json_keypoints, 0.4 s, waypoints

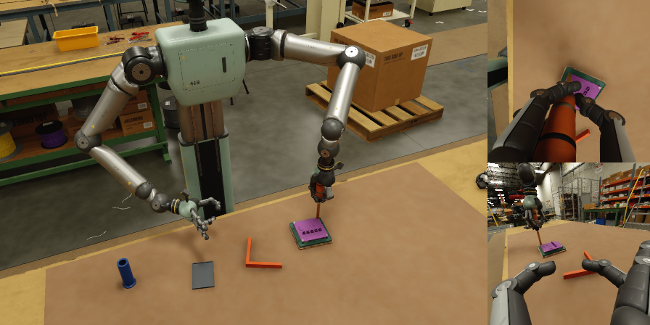R 412 -88 150, 57 82 -4, 82 -57 -1, 36, tips 0 -28 129, 23 103 129, 0 26 131, -23 103 129. L 472 306 146, -6 -4 -100, 98 21 -6, 21, tips 0 15 144, 23 9 141, 0 -24 148, -23 6 141. Base. Camera 1501 -323 1190, -77 25 -59, 34 94 -5
{"right": {"points": [343.7, -186.4, 154.3, 389.3, -72.0, 150.2, 435.4, -104.2, 149.9], "thumb": [0.0, -27.7, 128.7], "index": [23.0, 102.9, 128.9], "middle": [0.0, 26.2, 130.6], "ring": [-23.0, 103.0, 128.9]}, "left": {"points": [478.7, 310.3, 265.9, 491.8, 310.3, 144.9, 451.4, 301.8, 147.6], "thumb": [0.0, 15.3, 143.7], "index": [23.0, 8.8, 141.2], "middle": [0.0, -23.8, 148.2], "ring": [-23.0, 6.4, 141.1]}, "base": [0.0, 0.0, 0.000]}

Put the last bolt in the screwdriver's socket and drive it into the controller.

{"right": {"points": [343.9, -186.3, 153.3, 389.5, -71.9, 149.4, 435.5, -104.0, 148.9], "thumb": [0.0, -27.6, 129.7], "index": [23.0, 102.9, 129.1], "middle": [0.0, 26.3, 130.5], "ring": [-23.0, 103.0, 129.1]}, "left": {"points": [477.2, 312.0, 260.8, 482.5, 309.6, 140.2, 456.4, 304.1, 142.1], "thumb": [0.0, -3.7, 134.7], "index": [23.0, 9.5, 140.8], "middle": [0.0, 4.1, 139.1], "ring": [-23.0, 6.4, 142.3]}, "base": [-0.1, -0.1, 0.000]}
